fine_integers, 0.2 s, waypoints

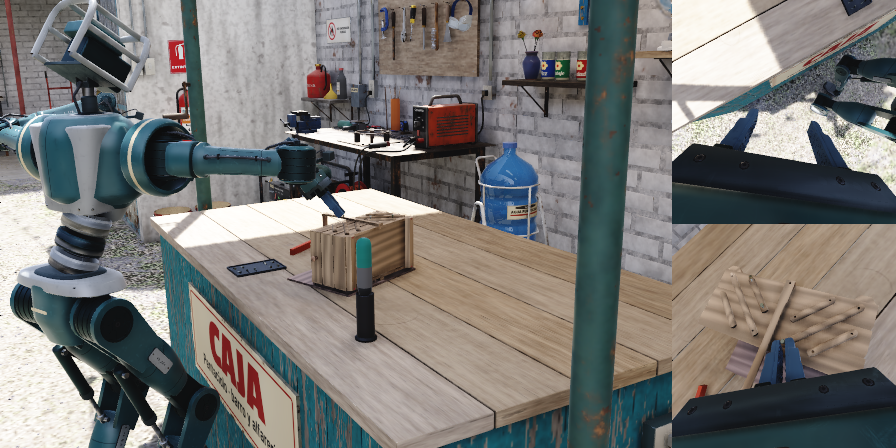R 456 -428 184, 25 -57 -78, -92 -40 1, 6. L 391 324 273, 11 -32 -94, -94 -34 0, 69. Base. Camera -1024 -1475 599, 79 56 -24, 57 -82 -3
45603,-42849,18353,22306,-14521,7792,596,39145,32362,27297,23849,-16759,4149,6947,0,0,0

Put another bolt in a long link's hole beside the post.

45745,-43012,18017,22301,-14519,7804,11,39144,32362,27296,23849,-16759,4147,6947,9,13,1
